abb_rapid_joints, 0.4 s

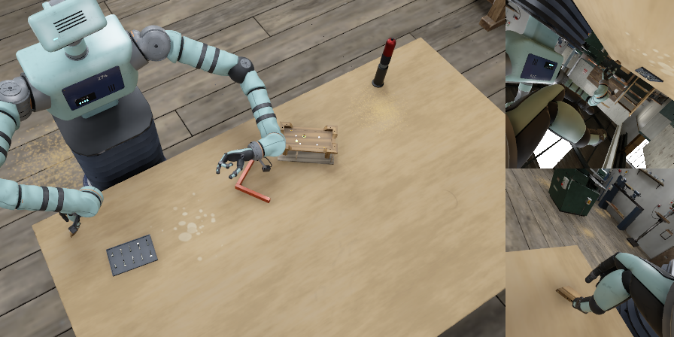R joints 99 57 -111 112 -107 105 10, 370 -256 55, 8 -15 -99, -89 -46 0, 19, tips 13 18 105, 13 61 106, 6 37 62. L joints 45 61 -44 71 -39 98 -50, 533 231 166, 56 -82 13, 83 56 0, 19, tips 12 -18 104, 13 -61 106, 5 -36 62. Torso joints 198. Base. Camera 1246 -109 1492, -44 27 -86, 53 85 0
T_ROB_R: MoveAbsJ [99.2,57.0,-111.2,111.9,-106.7,104.9,10.3], vmax, fine, tool0;
T_ROB_R: g_MoveTo 18.6;
T_ROB_R: Set_thumb [12.5,17.7,105.0];
T_ROB_R: Set_index [13.0,60.8,105.6];
T_ROB_R: Set_middle [5.7,37.0,61.9];
T_ROB_L: MoveAbsJ [45.2,61.4,-44.0,71.0,-39.3,97.6,-50.0], vmax, fine, tool0;
T_ROB_L: g_MoveTo 18.5;
T_ROB_L: Set_thumb [12.5,-17.5,104.4];
T_ROB_L: Set_index [12.5,-61.1,105.5];
T_ROB_L: Set_middle [5.1,-36.2,62.4];
Set_torso [198.2];
Set_base [0.0,0.0,0.0];

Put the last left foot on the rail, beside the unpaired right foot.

T_ROB_R: Set_thumb [12.6,17.4,105.0];
T_ROB_R: Set_index [13.0,60.9,105.6];
T_ROB_R: Set_middle [5.6,36.7,61.5];
T_ROB_L: MoveAbsJ [35.8,58.5,-38.4,85.6,-22.5,74.9,-37.6], vmax, fine, tool0;
T_ROB_L: Set_thumb [12.7,-18.1,104.4];
T_ROB_L: Set_index [12.2,-60.3,105.5];
T_ROB_L: Set_middle [5.0,-36.2,62.5];
Set_base [0.0,-0.2,0.0];
